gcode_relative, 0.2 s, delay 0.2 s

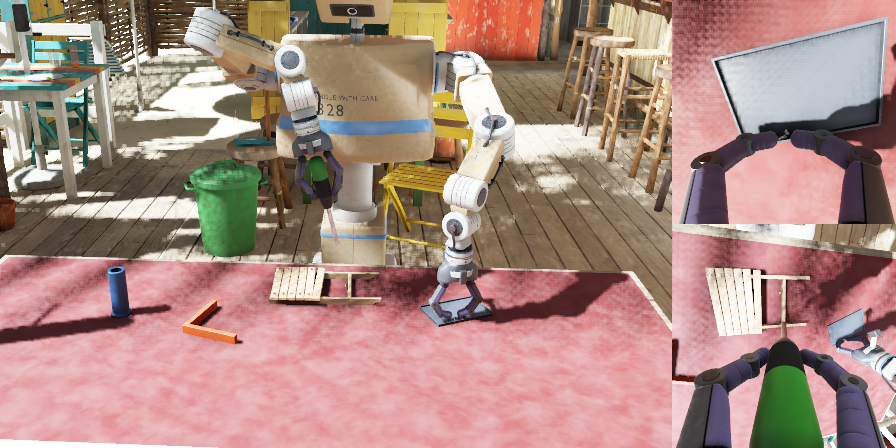R 351 -63 269, 3 24 -97, 0 97 24, 28, tips 0 -22 145, 0 23 146. L 463 246 10, 0 0 -100, -27 96 0, 12, tips 0 15 130, 0 -14 131. Base. Camera 1936 49 828, -93 -5 -37, -5 100 0

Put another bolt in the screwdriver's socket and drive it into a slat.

T1 G91 G1 X0.0 Y0.0 Z0.0 A0.0 B0.0 C0.0 S13.1
T2 G91 G1 X0.2 Y-0.9 Z-3.0 A0.0 B0.0 C0.0 S12.2
